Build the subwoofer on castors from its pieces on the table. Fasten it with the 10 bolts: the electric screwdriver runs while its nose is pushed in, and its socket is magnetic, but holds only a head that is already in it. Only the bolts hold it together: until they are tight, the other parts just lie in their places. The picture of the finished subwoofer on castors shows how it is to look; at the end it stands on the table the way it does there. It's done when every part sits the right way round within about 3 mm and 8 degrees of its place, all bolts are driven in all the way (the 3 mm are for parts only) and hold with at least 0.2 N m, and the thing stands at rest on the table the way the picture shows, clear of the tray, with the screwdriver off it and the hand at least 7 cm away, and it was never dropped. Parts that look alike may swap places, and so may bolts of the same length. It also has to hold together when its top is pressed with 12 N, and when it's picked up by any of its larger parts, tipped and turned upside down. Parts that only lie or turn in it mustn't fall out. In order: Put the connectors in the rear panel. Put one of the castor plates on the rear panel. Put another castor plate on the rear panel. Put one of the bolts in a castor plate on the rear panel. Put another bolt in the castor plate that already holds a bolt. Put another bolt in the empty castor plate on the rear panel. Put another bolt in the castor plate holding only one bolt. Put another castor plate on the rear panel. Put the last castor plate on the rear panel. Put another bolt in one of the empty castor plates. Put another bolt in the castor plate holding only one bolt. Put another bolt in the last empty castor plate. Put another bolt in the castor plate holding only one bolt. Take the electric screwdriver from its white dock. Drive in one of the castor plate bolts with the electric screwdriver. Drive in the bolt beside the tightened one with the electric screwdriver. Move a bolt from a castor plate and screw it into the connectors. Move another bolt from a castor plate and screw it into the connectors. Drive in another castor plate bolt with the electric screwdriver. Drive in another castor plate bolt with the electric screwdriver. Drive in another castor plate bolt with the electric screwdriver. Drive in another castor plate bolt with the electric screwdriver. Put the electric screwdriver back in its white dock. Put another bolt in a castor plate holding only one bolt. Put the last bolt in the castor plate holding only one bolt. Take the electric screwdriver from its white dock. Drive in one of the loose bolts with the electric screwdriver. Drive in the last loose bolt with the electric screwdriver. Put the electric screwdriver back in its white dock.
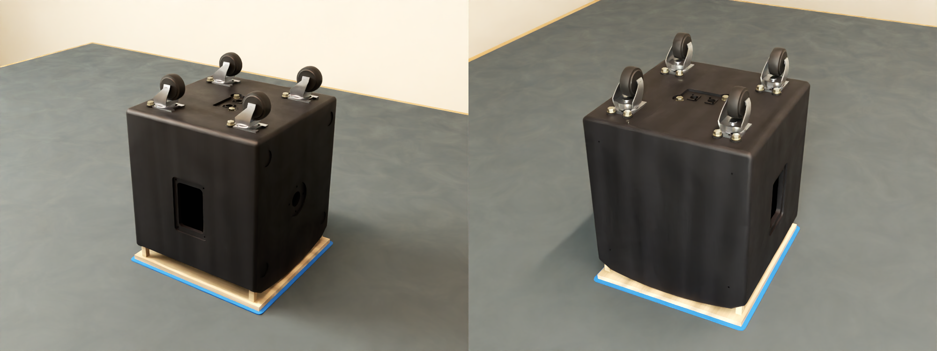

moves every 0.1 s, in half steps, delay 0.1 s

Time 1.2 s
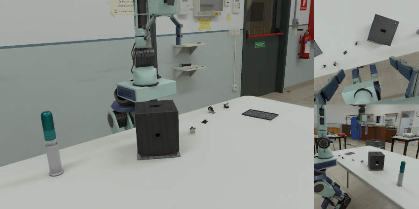C517 R510519527501600501419502442138e486447612

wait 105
R500500500500500500460
R508508500500500500460
R520518501500498500460
R536534502500496500460
R546546504500496500460
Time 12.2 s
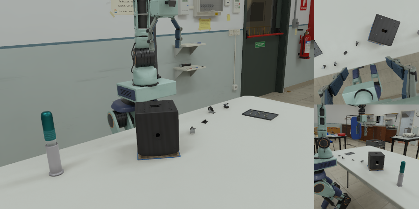C517 R512521527501600501419502441113e486447612

R554556503500494500460
R562564507500492498460
R567570513500492498471
R569570518500492500500
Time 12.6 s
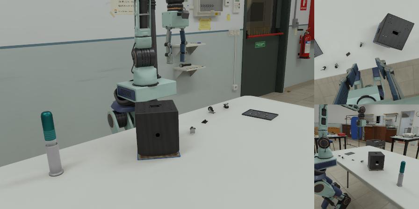C517 R524533528501600502422502438055e488447608

R569572524500492500500
R566570529498492498500
R560570537498492498500
R556574545500492498500
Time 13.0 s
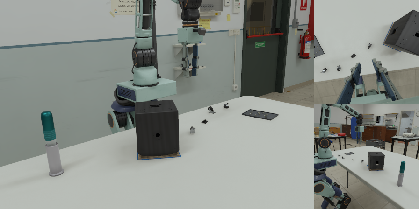C517 R538549533501600502426502433040e492448602

R550568545500492498500
R546562546500492498500
R540554544500492500500
R530548539500494500500
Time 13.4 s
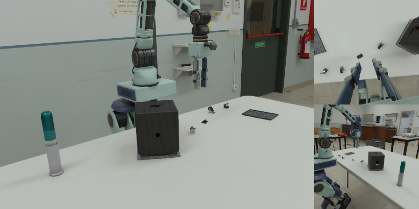C517 R550564544501600502430502429040e496449599

R524540535500496498500
R520532529500496498500
R513520517
hold
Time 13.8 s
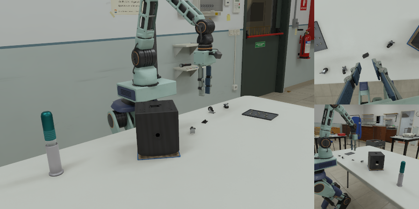C517 R556574552501600501433502426040e500451596

hold
hold
hold
hold
hold
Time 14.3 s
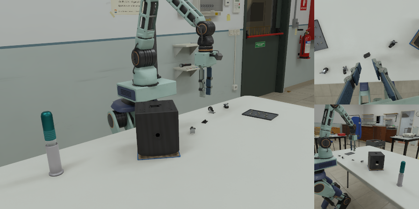C517 R556574552501600502433502426040e500451596

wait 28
R500494500504498500508
R500482498512494501500
R500472496520490503500
R502466494528486503500
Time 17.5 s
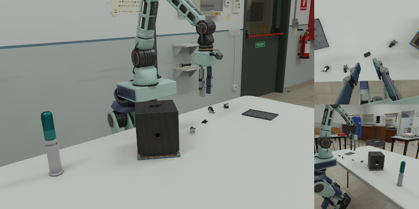C517 R556572552501600506434505425050e500451595

R502464492532484502500
R503466490532482504500
R509476489532480506500
R515492487532480508500
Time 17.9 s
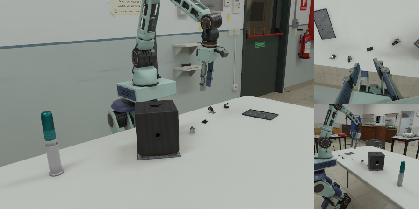C517 R557564550495595530445522420048e505456582

R519512483531480510500
R521530485527478515500
R519544487525478519500
R519552489519480525500
